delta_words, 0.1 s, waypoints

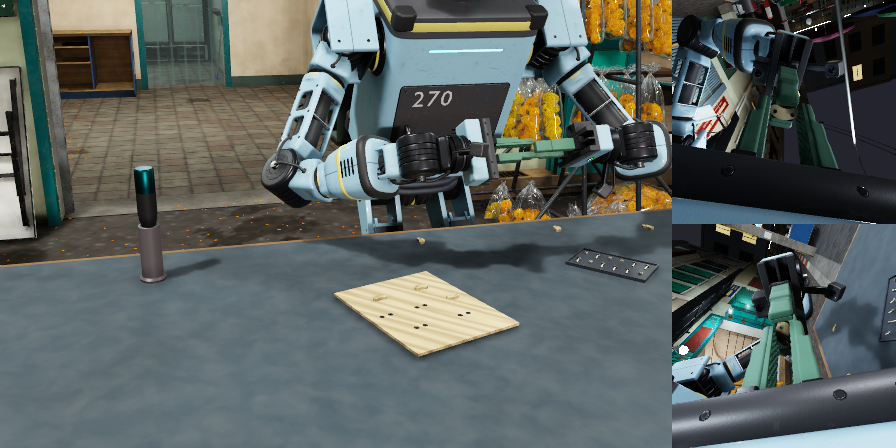R 345 282 1241, 97 0 25, 13 86 -49, 13. L 364 283 1245, -97 0 -24, 21 -50 -84, 26. Base. Camera 513, 0 32 95, 100 0 0

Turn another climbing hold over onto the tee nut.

R left 1 tipaway 0 close 4 L right 1 tipaway 0 open 13 B500501500
